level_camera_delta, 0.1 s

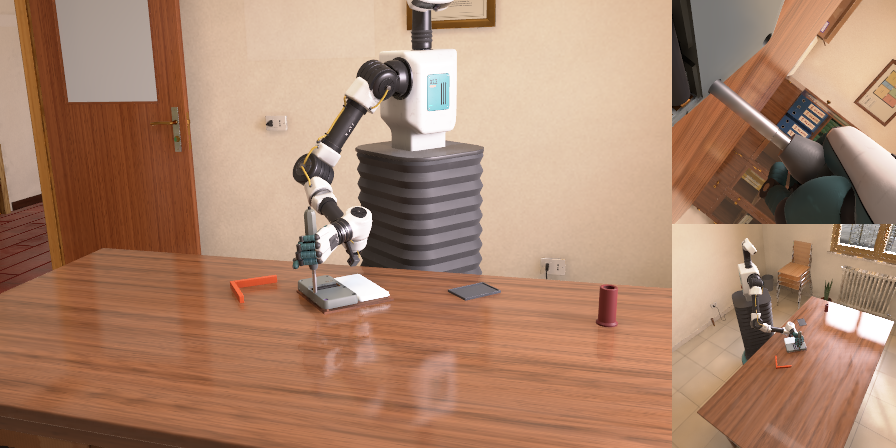R -141 523 1711, -99 12 -9, 10 15 -98, 0, tips 35 64 103, 20 38 68, 5 36 68, -9 33 64, -22 31 61. Base. Camera 653, -1 25 97, 100 4 0

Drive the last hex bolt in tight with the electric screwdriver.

R501503501501500500500t499501499i501507491m500509490r500510488l501508486 B500500500
